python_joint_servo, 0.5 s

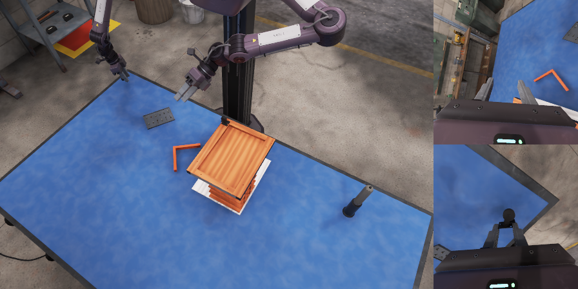R joints 53 60 -115 61 -37 21 -28, 315 -471 55, -15 21 -97, -81 -59 0, 29. L joints 69 68 -96 128 -13 -37 20, 508 121 393, 72 -36 -59, -65 -9 -75, 53. Torso joints 938. Base. Camera 1048 670 1186, -45 -34 -83, -55 83 -4
right.servo_j([0.929, 1.044, -2.009, 1.057, -0.653, 0.368, -0.492])
right.gripper.move(0.029)
left.servo_j([1.210, 1.192, -1.683, 2.240, -0.228, -0.647, 0.356])
left.gripper.move(0.053)
torso.move(0.938)
base.move(0.000, 0.000, 0.000)

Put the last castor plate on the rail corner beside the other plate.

right.servo_j([0.998, 1.231, -1.882, 1.311, -0.733, 0.397, -0.274])
right.gripper.move(0.001)
left.servo_j([1.011, 1.093, -1.721, 2.132, 0.194, -0.421, 0.330])
left.gripper.move(0.035)
